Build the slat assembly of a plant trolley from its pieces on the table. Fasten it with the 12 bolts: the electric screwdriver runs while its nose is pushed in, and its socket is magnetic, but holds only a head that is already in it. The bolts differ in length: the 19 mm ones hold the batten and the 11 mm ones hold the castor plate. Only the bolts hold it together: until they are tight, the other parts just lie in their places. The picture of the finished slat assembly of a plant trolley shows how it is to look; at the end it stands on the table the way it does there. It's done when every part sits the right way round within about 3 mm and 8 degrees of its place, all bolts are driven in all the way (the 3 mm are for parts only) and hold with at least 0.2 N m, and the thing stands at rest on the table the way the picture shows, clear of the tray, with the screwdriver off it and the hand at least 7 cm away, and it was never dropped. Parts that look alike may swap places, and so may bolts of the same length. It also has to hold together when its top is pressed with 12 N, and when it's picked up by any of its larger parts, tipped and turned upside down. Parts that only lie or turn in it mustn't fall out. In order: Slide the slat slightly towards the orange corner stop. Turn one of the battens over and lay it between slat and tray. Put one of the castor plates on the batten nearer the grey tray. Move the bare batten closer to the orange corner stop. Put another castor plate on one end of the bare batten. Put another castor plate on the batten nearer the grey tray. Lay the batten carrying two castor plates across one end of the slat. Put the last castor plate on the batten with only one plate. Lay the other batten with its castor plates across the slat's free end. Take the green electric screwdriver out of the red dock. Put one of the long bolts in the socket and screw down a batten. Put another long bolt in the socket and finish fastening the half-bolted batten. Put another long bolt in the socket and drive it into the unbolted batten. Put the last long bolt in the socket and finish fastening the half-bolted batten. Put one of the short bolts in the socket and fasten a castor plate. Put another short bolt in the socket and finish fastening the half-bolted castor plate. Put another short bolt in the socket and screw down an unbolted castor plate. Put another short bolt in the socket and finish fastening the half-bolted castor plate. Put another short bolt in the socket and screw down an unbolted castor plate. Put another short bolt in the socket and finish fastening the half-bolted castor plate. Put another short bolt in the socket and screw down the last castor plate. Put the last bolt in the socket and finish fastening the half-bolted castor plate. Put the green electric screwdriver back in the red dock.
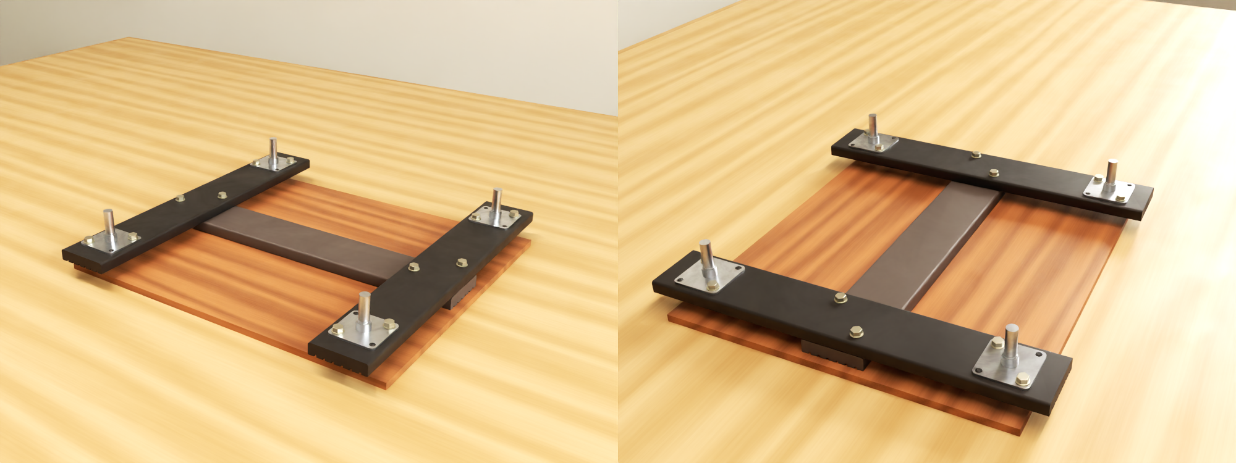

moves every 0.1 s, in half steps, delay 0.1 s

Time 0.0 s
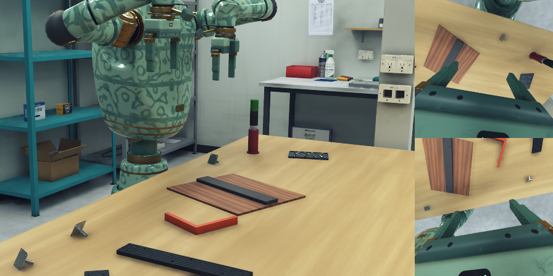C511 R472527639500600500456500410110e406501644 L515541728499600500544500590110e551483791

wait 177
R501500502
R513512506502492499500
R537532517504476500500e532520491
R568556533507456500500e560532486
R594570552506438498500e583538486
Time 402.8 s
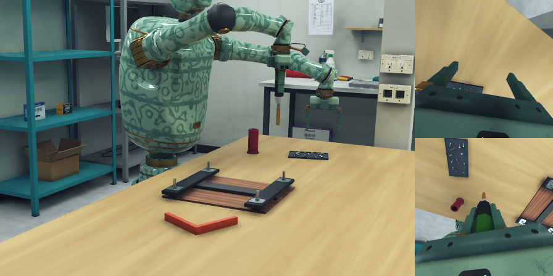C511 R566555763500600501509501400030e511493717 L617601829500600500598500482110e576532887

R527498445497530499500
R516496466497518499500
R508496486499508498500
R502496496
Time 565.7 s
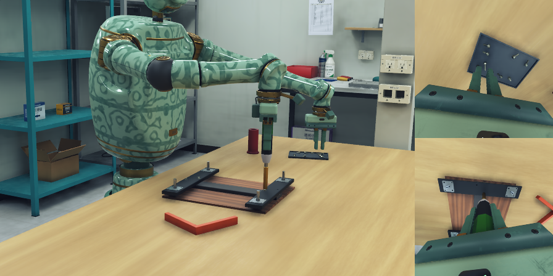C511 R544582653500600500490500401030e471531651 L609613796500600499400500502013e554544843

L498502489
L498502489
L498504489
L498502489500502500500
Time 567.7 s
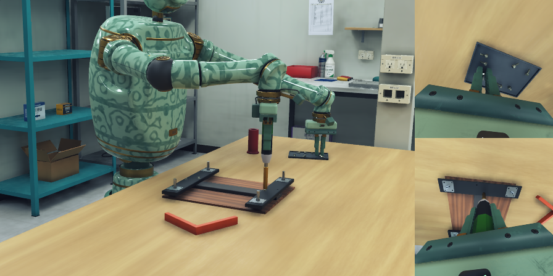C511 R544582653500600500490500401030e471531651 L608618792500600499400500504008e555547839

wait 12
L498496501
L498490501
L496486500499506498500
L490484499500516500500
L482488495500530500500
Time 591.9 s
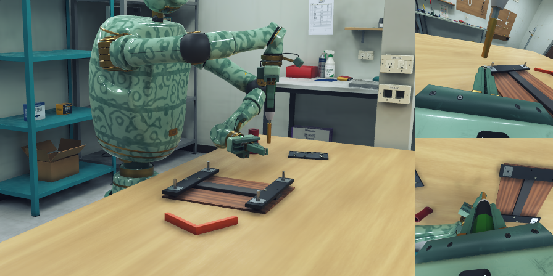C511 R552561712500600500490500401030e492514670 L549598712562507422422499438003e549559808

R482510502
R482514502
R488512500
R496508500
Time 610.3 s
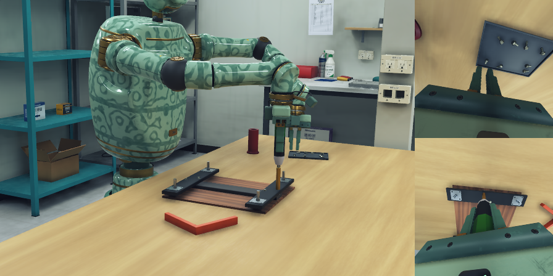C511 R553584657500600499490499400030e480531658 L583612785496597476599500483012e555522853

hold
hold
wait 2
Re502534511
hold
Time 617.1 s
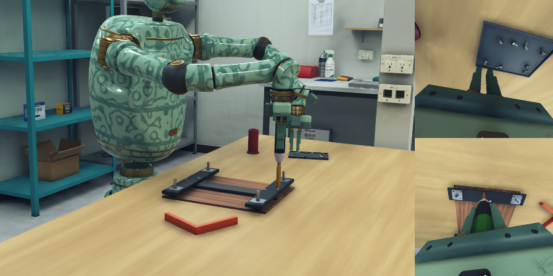C511 R553582656500600500489500401030e481534659 L584613785495597476598500481012e555522853

L498510501
L498510501
L498510501
L500510500
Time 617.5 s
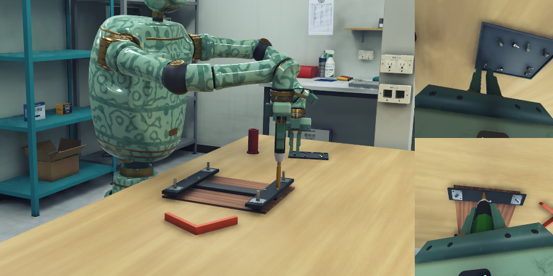C511 R553582656500600500489500401030e481534659 L583616785496597476598500481012e555523852

L498510501
L498508501
L498508501
L500506500
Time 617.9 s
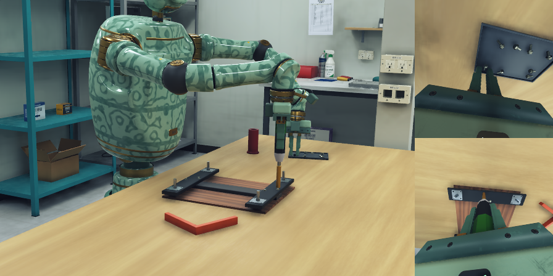C511 R553582656500600500489500401030e481534659 L583618785496597476598500481012e555525852

hold
L500502500
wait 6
L498502501500500500497
hold
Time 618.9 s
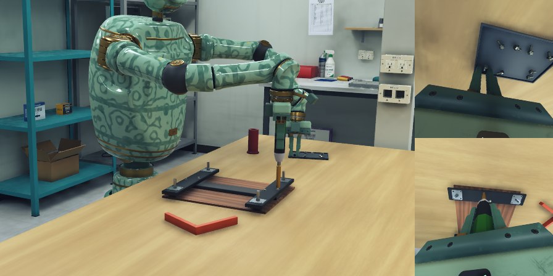C511 R553582656500600500489500401030e481534659 L584618785496597476598500481012e555525851

hold
L500502500500500500497
hold
hold
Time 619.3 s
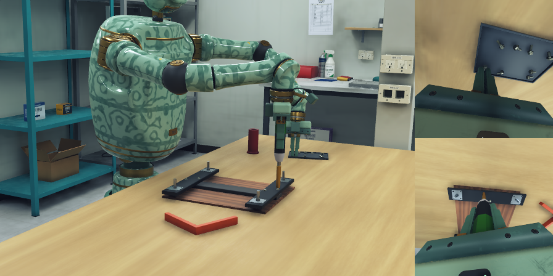C511 R553582656500600500489500401030e481534659 L584618785496597476598500480003e555525851

hold
hold
L498502501500500500496
hold
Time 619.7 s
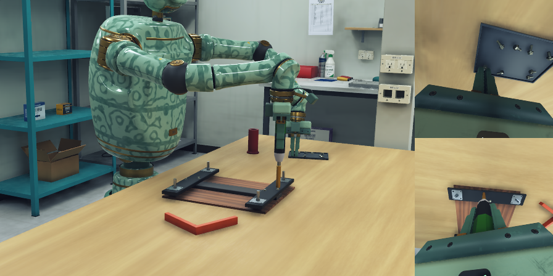C511 R553582656500600500489500401030e481534659 L584618785496597476598500480004e555525851

hold
L498502501500500500509
hold
L499502503
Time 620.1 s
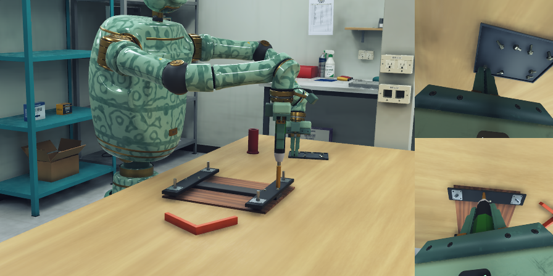C511 R553582656500600500489500401030e481534659 L584618785496597476598499480003e555525851

L499500506
L499498510
L499498510509500499500
L499500506521500496500e509498478
L500502500531500492500
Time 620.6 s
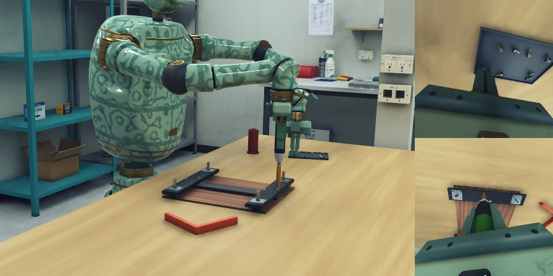C511 R553582656500600500489500401030e481534659 L584618787496597478598500480004e555525852

L499504498533500493509e516496450
L500504500526500496500
L498504501512500497500e504510483
hold
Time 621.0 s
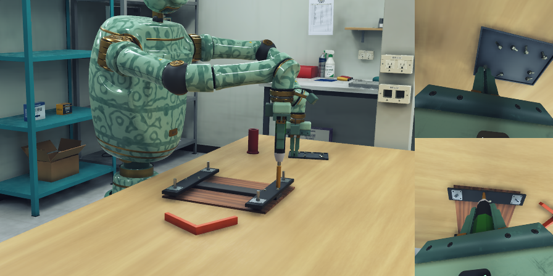C511 R553582656500600500489500401030e481534659 L584619787499600498598500480004e558524843

hold
hold
hold
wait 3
L498500501500500500492
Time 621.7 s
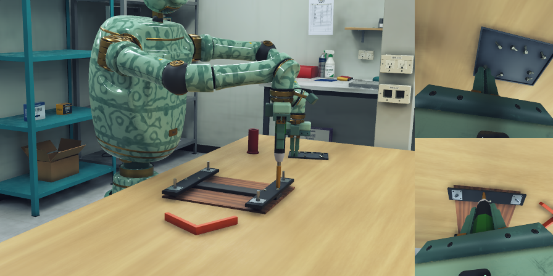C511 R553582656500600500489500401030e481534659 L584619787500600500598500480004e558525843

L498498501
L498496501
hold
L498498501500500500514
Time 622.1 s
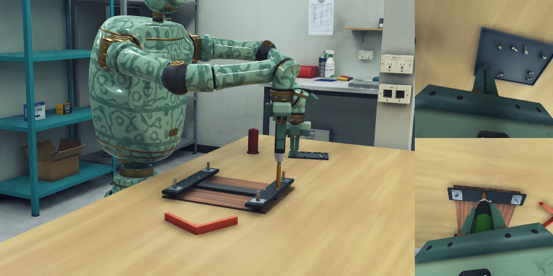C511 R553582656500600500489500401030e481534659 L584619787500600500598500480003e558525843

L500498500500500500506
hold
L498498501
L498500501
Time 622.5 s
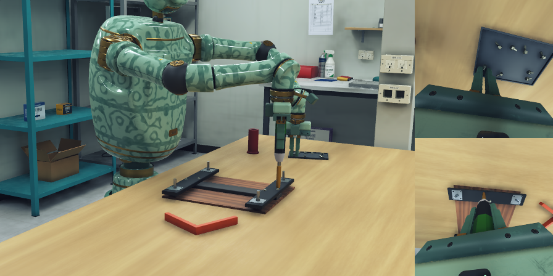C511 R553582656500600500489500401030e481534659 L584619787500600500598500480008e558525843

L501502502
L501504502
hold
L499502503500500500497
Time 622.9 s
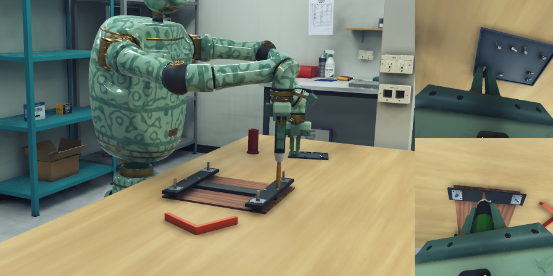C511 R553582656500600500489500401030e481534659 L584619787500600500598500481008e558525843

hold
L501502502500500500497
hold
L498502501
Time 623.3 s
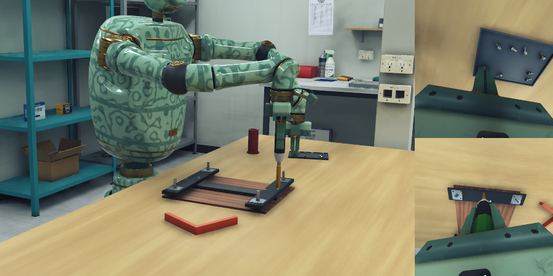C511 R553582656500600500489500401030e481534659 L584619787500600500598500481003e558525843

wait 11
R498496501 L498500501
R498490501 L498494501
R500478500 L497488499499502498500
R500462500 L495476492495508496500
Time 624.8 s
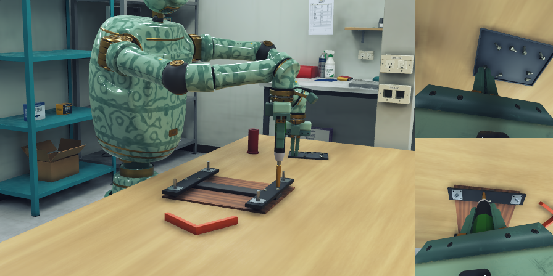C511 R553581656500600500489500401030e481534659 L584618787500600500598500480003e558525843

R498448501 L490470480493516493500
R496440509 L481470462486532485500
R497442521 L474474443481548477500
R498450542 L467478424476564466500
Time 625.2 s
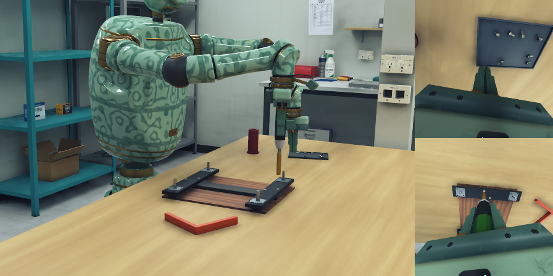C511 R553573657500600500489500401030e481529658 L582614783505600494595493469003e557523846

R498460560 L462482413475572457500
R497470582 L460484407477574448500
R498474594 L460484407481572443500
R497478601 L456484405485570439500
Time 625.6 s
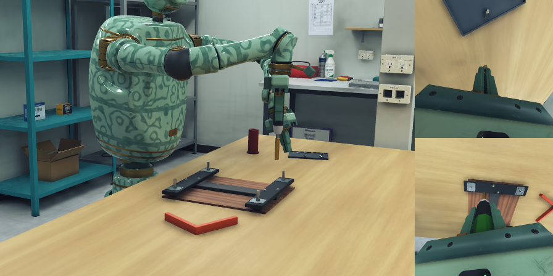C511 R553564671500600500489500401030e482524659 L574610763528591468556458429003e557526846

R496478602 L456482405487566435500
R495478600 L456480405491562430500
R493478599 L459478408495556425500
R493482594 L459478408498550421500e500548425
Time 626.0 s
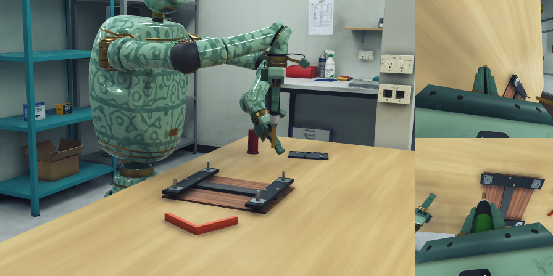C511 R552560691500600499489499401030e486520663 L565606744546570445495440420003e558535838

R494486591 L455478406500546417500
R496492573 L454478408503540415500
R496500557 L455480413507534413500
R497510533 L458482422507524418500e475538404
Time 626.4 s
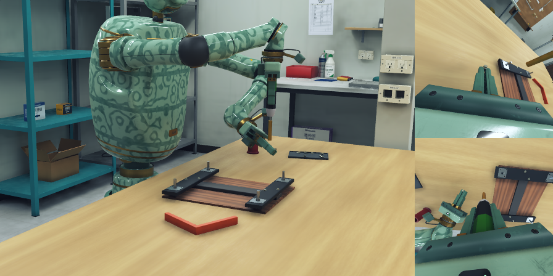C511 R552558708500600500489500401030e491516669 L556602725558540429440462430003e557544822

R499516517 L463484434506518427500
R500512507 L472486452504512450500
R499508503 L482490471503506467500
L491494489
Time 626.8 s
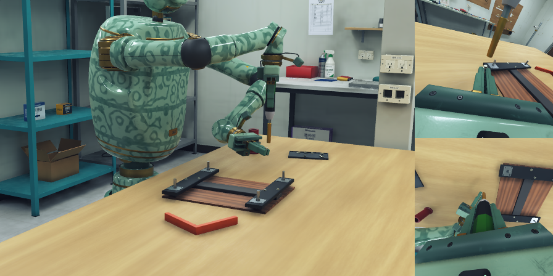C511 R552561712500600500489500401030e493517671 L550599713562515423422496437003e552551805

L495498496
hold
hold
hold
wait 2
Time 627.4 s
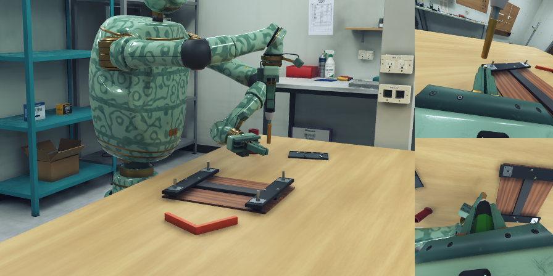C511 R552561712500600500489500401030e493518671 L549599712562513423422499437003e551552803

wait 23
R498498501
R490502504
R482508505e494514490
R483508503
R491508501
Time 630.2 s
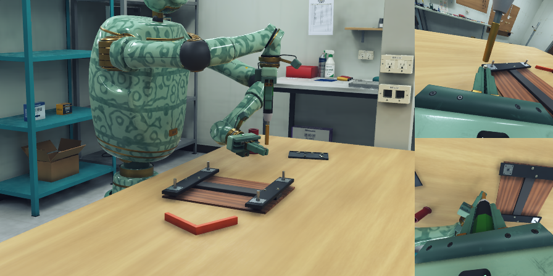C511 R549563712500600500489500401030e492519670 L549599712562513423422499437003e551552803

R500504500
R500504500
R500502500
R497504499
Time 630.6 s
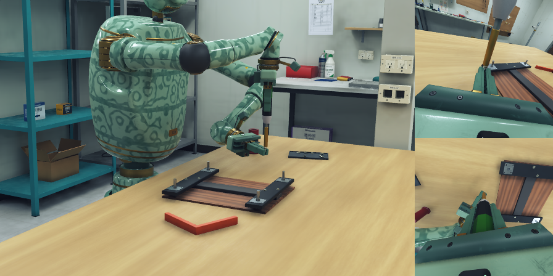C511 R549564712500600500489500401030e492520669 L549598712562513423422499437003e551552803

R498506501
R498508501
R498510501 L498494501499500498500
R498510501
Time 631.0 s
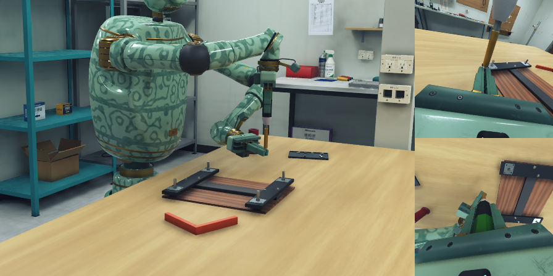C511 R549566712500600500489500401030e492521669 L549599712562514423422500437003e551552803

R497510499 L500494500
R497510499
hold
hold
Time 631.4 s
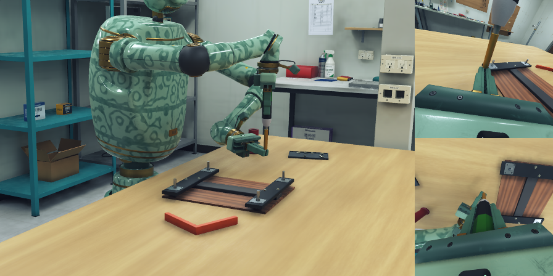C511 R549567712500600500489500401030e492522669 L549599712562514423422500438003e551552803

hold
hold
hold
hold
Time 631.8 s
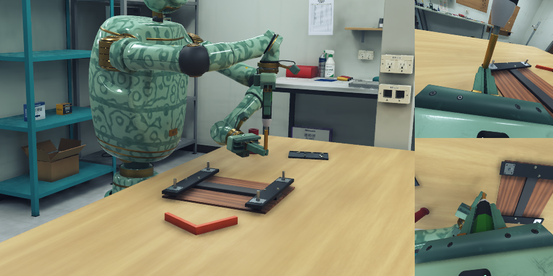C511 R549567712500600500489500401030e492522669 L549599712562513423422500438003e551552803

R498500501
R498494501
R497492502
R497492502
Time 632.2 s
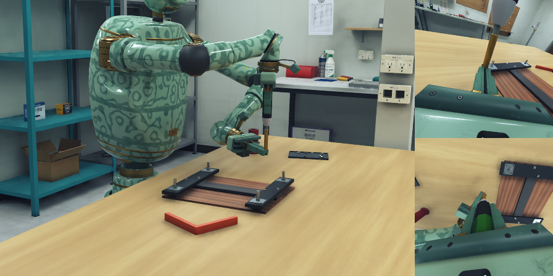C511 R549566712500600500489500401030e492522669 L549598712562513423422500437003e551552803

hold
hold
hold
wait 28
L498500501500500500514
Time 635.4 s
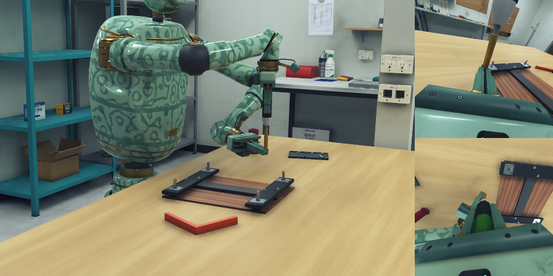C511 R549566712500600500489500401030e492521669 L549598712562512423422500437003e551552803

L498500501500500500513
L500500500
hold
hold
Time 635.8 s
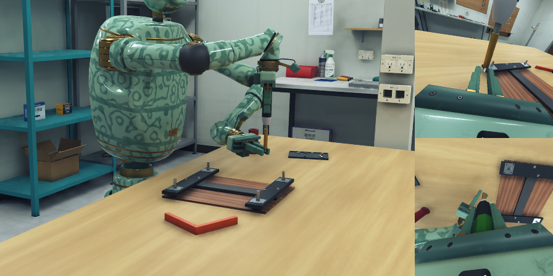C511 R549565712500600500489500401030e492521669 L549599712562512423422500437016e551552803

hold
R498496501
R498494501
R500490500
R500482500 L497498502
R496476500 L494498506500500500497
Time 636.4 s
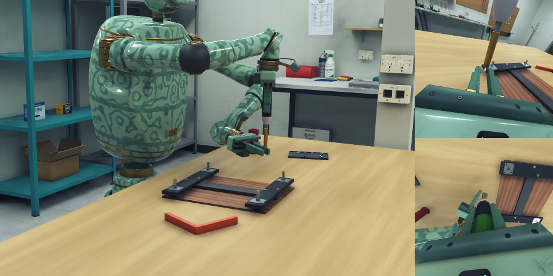C511 R549565712500600500489500401030e492521669 L549599712562512423422500437016e551552803

R486472500 L491498513501500502507
R469476496 L492498521502500506500
R446482494 L501498535502498518500
R426490492 L515502550502494534500e522472550
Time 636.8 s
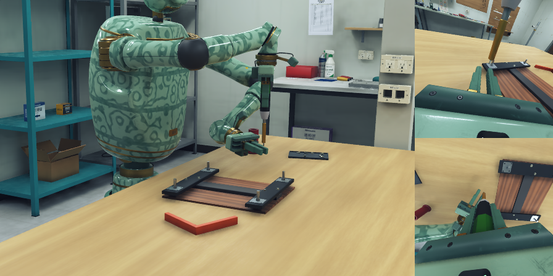C511 R546560712500600500489500401030e490517667 L548598714562514423422499437013e552552805

R409496491 L533508567505488549500
R398500488e445498447 L545512578506484562500
R394504489 L552514586509478570500e526430590
R395506488 L555516588511474574500
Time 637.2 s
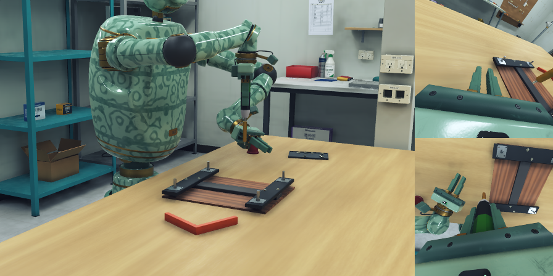C511 R529560710501600500489500401030e480515657 L554600727559536428431476432013e557544819

R396504485 L556514590512468572500
R403506485 L555514591515464569500e503420564
R416512487 L555514588518458567500
R434522489 L558514589521454563500e496434538
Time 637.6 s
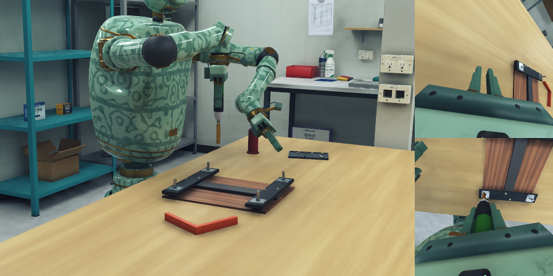C511 R511561707501600500489500401030e467515648 L564603743548565441460457419013e559529836

R458530493 L558510589523450559500e492462536
R477538498 L559508593526448557500e493472526
R491544501 L556506592529446553500
R496546500 L551508588532446546500e502488496
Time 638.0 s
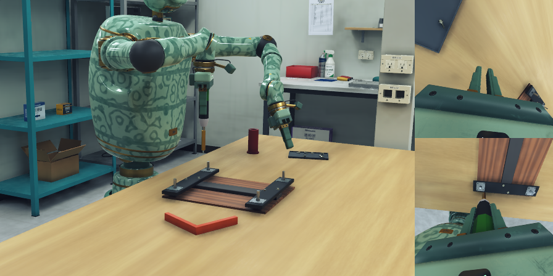C511 R499567705500600500489500401030e460519644 L577605764527591469514464408013e558519843

R498542501 L546512580532452539500
R500532500 L537520566527460532500
R500520500 L527522547520472521500
R497512499 L515524531514484510500
